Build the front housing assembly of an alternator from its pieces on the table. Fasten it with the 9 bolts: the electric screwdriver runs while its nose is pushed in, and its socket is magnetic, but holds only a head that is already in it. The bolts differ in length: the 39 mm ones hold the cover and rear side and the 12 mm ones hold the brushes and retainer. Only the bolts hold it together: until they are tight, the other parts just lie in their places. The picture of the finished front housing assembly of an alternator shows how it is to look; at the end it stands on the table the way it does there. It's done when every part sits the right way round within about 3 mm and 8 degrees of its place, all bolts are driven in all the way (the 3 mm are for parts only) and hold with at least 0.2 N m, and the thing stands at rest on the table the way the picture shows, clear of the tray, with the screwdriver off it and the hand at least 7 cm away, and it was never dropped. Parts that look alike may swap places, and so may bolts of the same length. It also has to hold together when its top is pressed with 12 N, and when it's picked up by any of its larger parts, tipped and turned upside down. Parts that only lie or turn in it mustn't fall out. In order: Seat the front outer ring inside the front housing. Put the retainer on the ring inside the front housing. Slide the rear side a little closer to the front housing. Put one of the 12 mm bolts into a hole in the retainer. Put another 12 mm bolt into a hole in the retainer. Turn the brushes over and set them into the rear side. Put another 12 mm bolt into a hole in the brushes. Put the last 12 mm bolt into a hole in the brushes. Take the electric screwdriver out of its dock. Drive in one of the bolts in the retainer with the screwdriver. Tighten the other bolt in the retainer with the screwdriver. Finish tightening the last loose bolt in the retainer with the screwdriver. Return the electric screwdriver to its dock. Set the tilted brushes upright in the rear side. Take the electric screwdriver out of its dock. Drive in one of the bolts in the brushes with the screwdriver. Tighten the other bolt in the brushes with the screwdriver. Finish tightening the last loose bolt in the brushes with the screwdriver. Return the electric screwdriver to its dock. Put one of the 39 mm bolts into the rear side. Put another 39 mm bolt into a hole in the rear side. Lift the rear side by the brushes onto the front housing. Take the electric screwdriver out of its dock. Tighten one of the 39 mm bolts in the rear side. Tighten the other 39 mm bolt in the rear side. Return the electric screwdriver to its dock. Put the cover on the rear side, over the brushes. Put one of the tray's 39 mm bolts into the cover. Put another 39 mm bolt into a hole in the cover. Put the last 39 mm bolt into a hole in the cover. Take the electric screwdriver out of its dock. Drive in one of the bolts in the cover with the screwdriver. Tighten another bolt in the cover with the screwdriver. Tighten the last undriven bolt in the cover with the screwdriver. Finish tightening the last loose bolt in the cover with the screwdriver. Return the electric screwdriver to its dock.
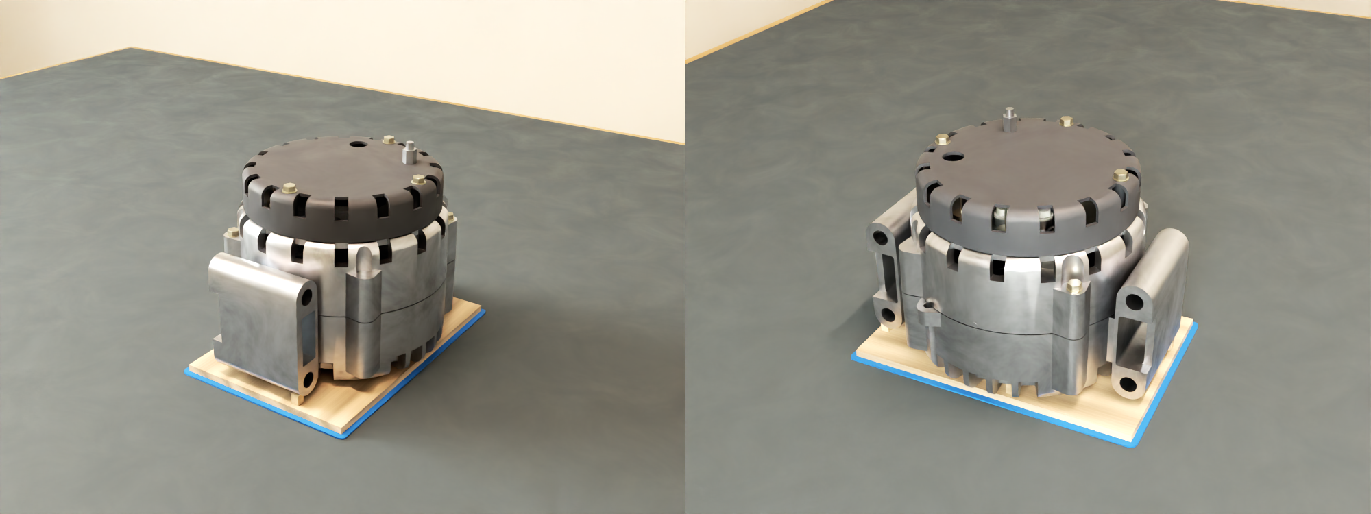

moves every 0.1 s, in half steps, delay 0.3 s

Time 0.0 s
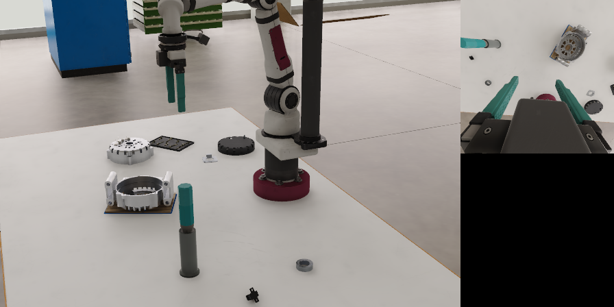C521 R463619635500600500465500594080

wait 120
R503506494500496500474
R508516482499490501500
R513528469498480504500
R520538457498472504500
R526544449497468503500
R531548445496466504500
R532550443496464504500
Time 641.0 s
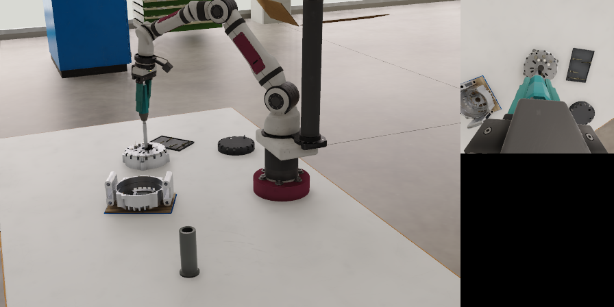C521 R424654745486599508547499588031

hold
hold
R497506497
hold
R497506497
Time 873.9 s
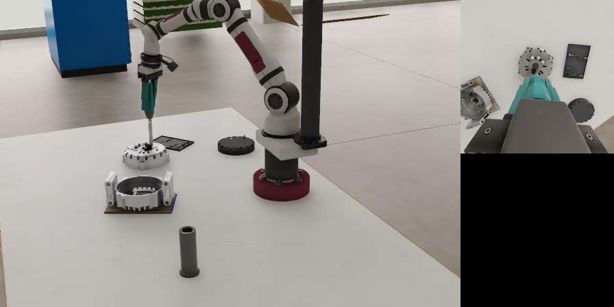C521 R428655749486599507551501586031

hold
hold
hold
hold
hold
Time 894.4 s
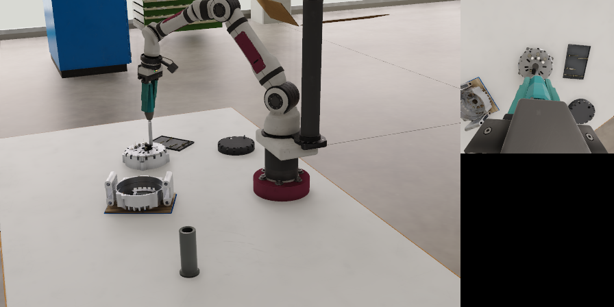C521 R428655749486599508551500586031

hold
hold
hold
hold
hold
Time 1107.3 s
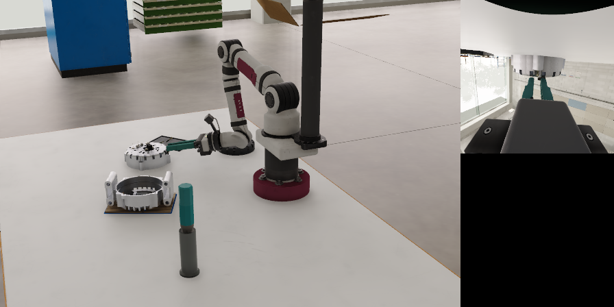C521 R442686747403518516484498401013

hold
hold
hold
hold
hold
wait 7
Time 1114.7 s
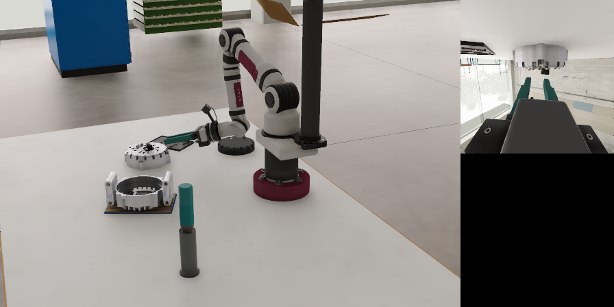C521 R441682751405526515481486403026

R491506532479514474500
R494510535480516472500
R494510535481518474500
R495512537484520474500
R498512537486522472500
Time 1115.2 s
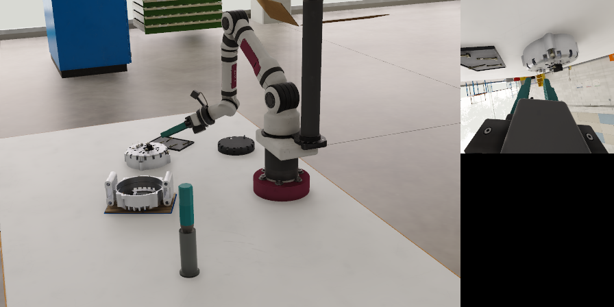C521 R438682760415550517465470411026

R500512535489524473500
R498510537493526474500
R500510538496526474500
R500510538497528476500
R503510536498530477500
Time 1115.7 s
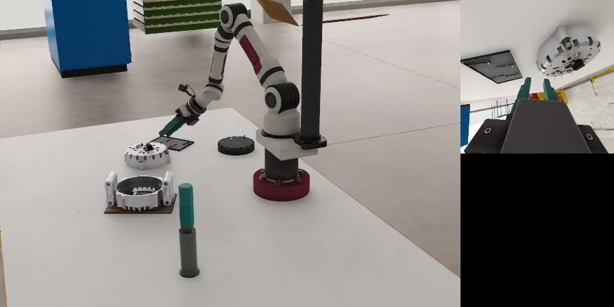C521 R437685770433571523441470425026

R504510534498530477500
R503508536500532479500
R501504540501532480500
R502504538501532483500
R501504534502534485500
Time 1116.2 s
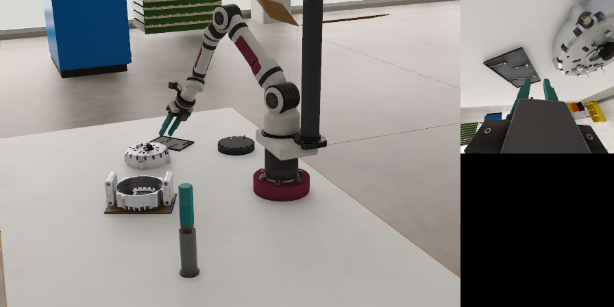C521 R438688780458584535418482445026

R501504534502534485500
R503504533503534486500
R506504530506536489500
R506504530509536492500
R504506531509534492500
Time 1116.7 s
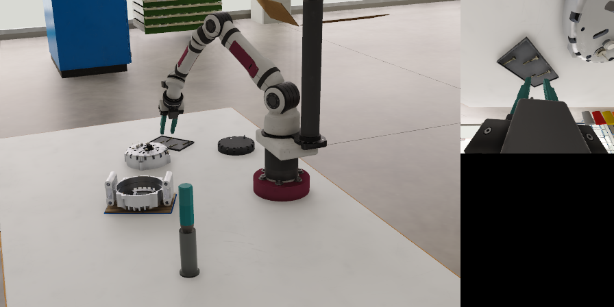C521 R439690790487588545403498476026

R503506530510534493500
R503504527512534495500
R504502526513534496500
R504502526513534499500
R505502523514532501500
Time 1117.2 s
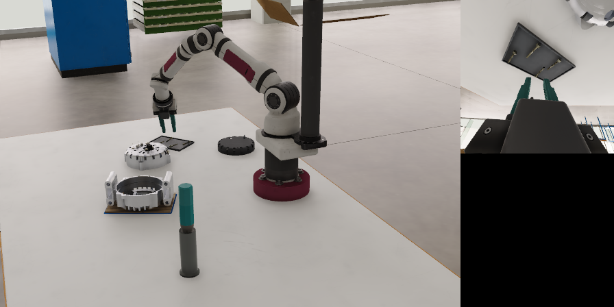C521 R440691797507585552400504506026

R505502520514530501500
R503502519513526502500
R502502514510520502500
R501502507507514502500
R500502503504506502500
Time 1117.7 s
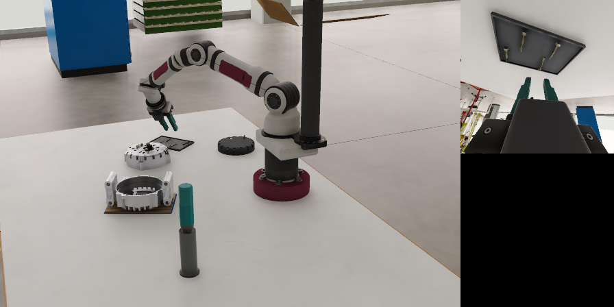C521 R442691804526578557408502539026

hold
hold
hold
hold
hold
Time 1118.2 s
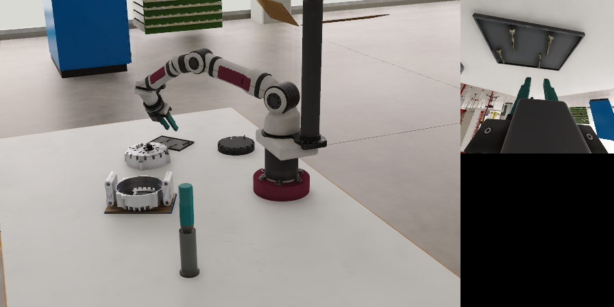C521 R442692805528577557411500545026

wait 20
R500500500500500500487
R499512501500498500500
R497526503500496500500
R499530501500496500500
R499526499
R499522499
R499520501
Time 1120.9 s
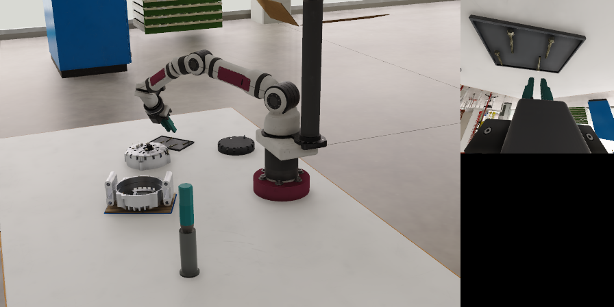C521 R442695805528577558410500543013

R500512503
hold
R500502500500498500487
hold
hold
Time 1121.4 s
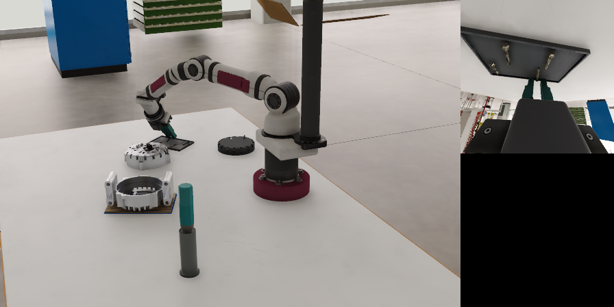C521 R441700805527577558410500543013

hold
hold
R500492500
R501478499
R501470499
R503474500
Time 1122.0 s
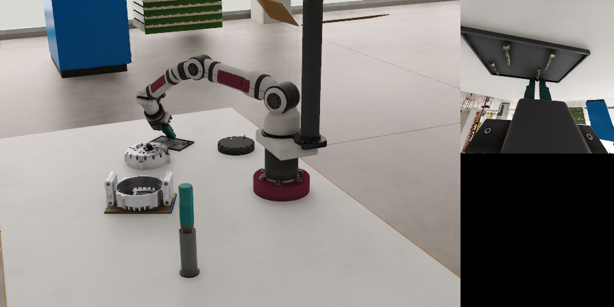C521 R441699805527577558409500542008

R503484500
hold
hold
hold
hold
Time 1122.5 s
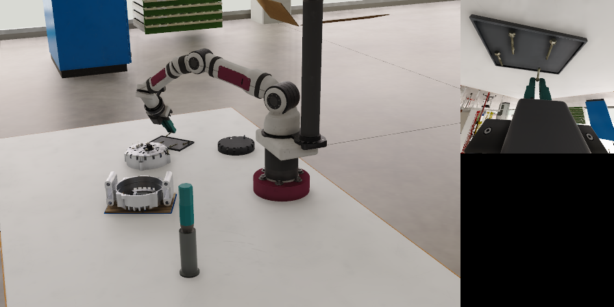C521 R442694805527577558409500542008

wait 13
R502502490500504500500
R507508472500510500500
R509514462500512500500
R507516466499512499500
R505514479499508499500
R502508490
hold
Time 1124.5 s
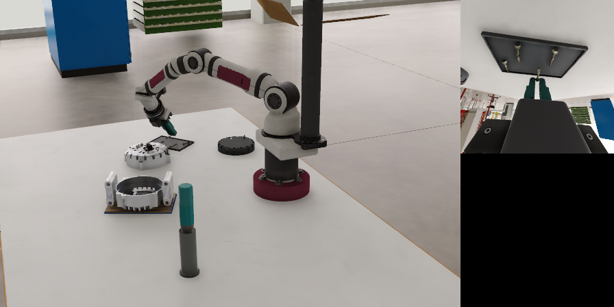C521 R443696799530576557412499548008

R500500500
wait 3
R500502500
R500508500
R499510499
R499510499
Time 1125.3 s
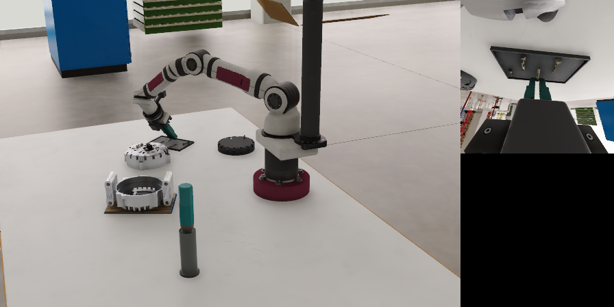C521 R444697797532577556413500550008

R500508500
R500508500
R500510500
R500500500
hold
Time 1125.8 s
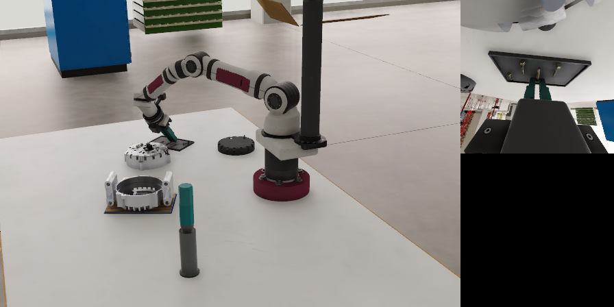C521 R443700797532577556413500550008

hold
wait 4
R500500500500502500515
R500500500499502501506
hold
hold
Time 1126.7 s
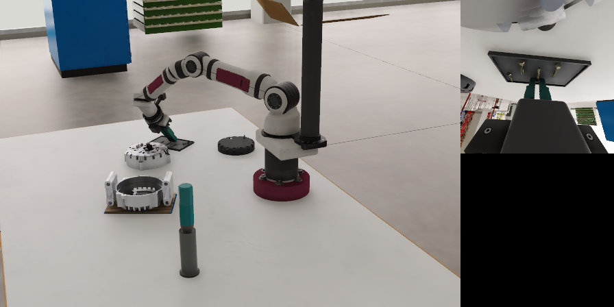C521 R443700797533577555414500551009

R500498500500500500512
R500482500
R500464500
R500460500
R501464501
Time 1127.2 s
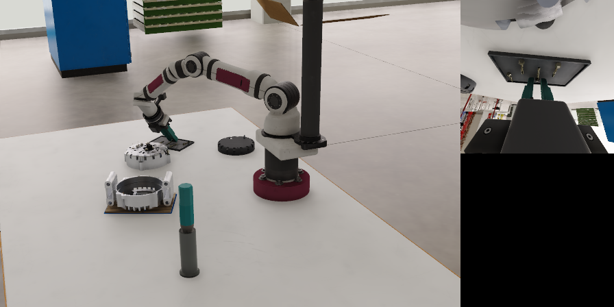C521 R443698797532577555414500551024

R503478500
hold
R500500500
hold
hold
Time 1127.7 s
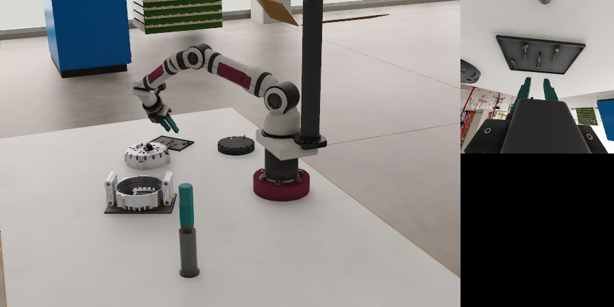C521 R444691797532577555414500551026

hold
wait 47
R500502500493500504500
R500504500485500508500
R501504499478500512500
R501506499474500516500
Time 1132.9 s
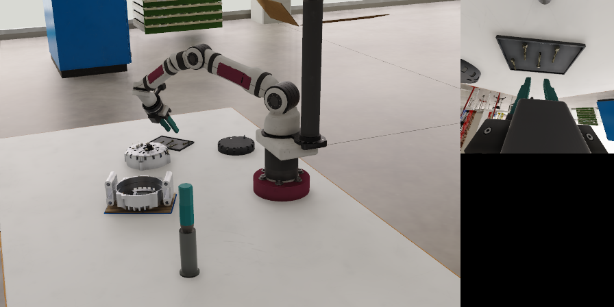C521 R443691797531579553414500551026

R500506500469500517500
R497504500468500518500
R497504500467500520500
R500504500467500520500
R500502500468500518500
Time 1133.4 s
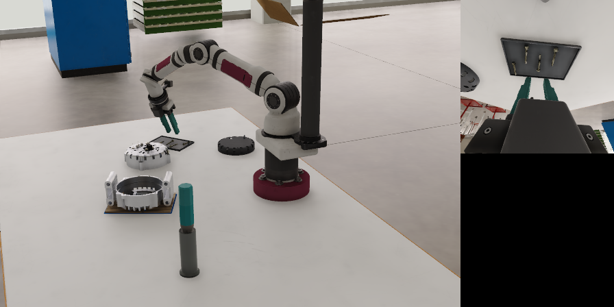C521 R443692797517594529414500551026

R500500500468500518500
R500500500471498518500
R499500499475498517500
R499500499481500512500
R499502499487500506500
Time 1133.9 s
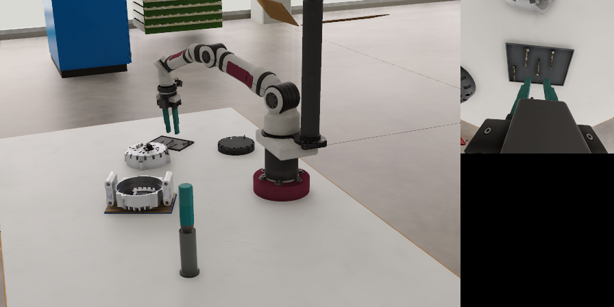C521 R443693796502600503413500550026

R500502500493500504500
hold
hold
hold
hold
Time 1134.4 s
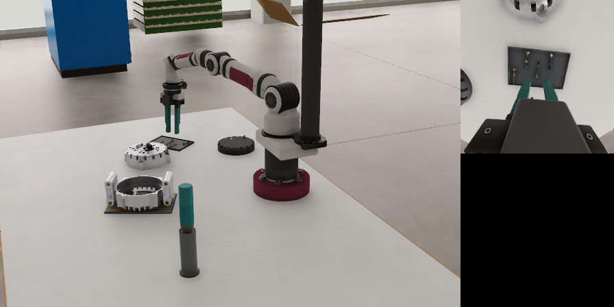C521 R443693796495600492413500550026

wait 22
R500502500500500500487
R500514500500502500500
R501526501
R501528501500502500500
R500524500
R500522500
R500520500
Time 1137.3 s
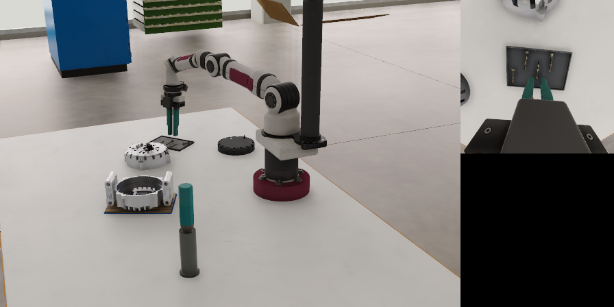C521 R443697796495600492414500551013

R500512500
hold
hold
R500502500500500500487
hold
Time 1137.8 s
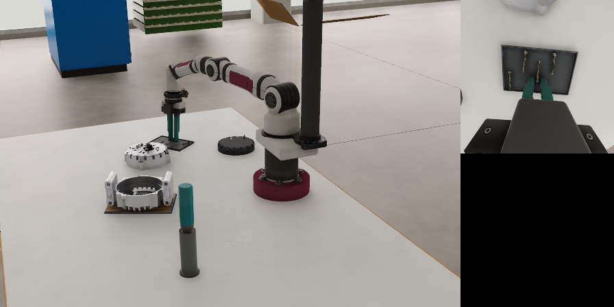C521 R443701796495600492414500551013

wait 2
R500500500
R500488500
R499474501
R499470501
R501474501
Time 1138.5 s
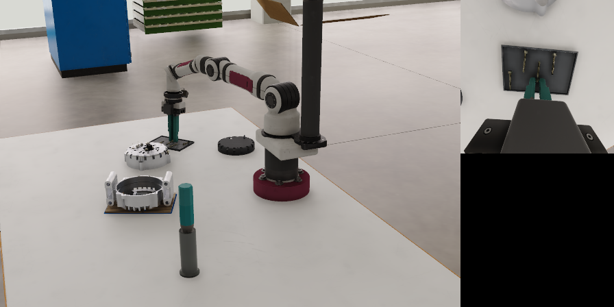C521 R443701796495600492414500551008

R501486501
R500496500
hold
hold
hold
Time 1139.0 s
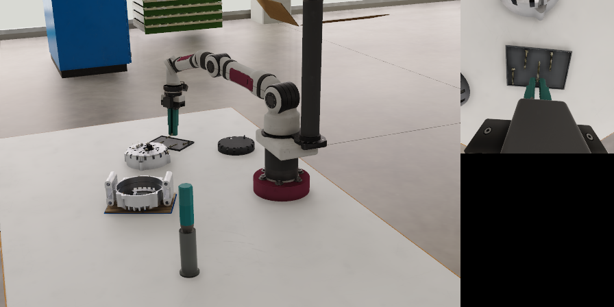C521 R443695797495600492414500551008

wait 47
R499498499
R492490494507498496500
R484480488515496492500
R475468482522494488500
R469460474525492486500
R467458470528492483500
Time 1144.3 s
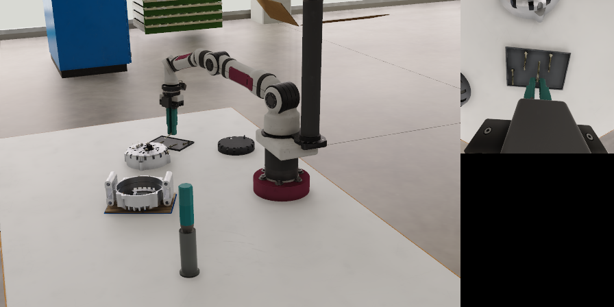C521 R441692795499600500413499549008

R466460469531492483500
R465462467532490485500
R466462466533490483500
R468464467535492485500
R468468467533492486500
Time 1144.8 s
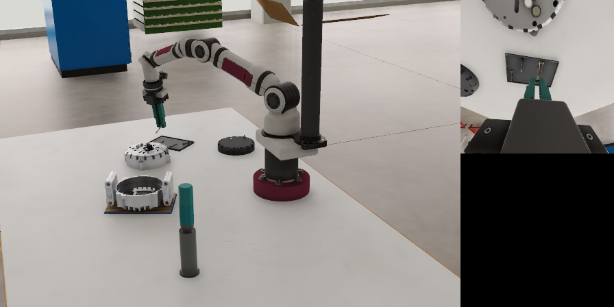C521 R432682788511596525410500543008

R468472467533490486500
R468478467533490486500
R469484466533492489500
R469488463533492489500
R471492462535490487500
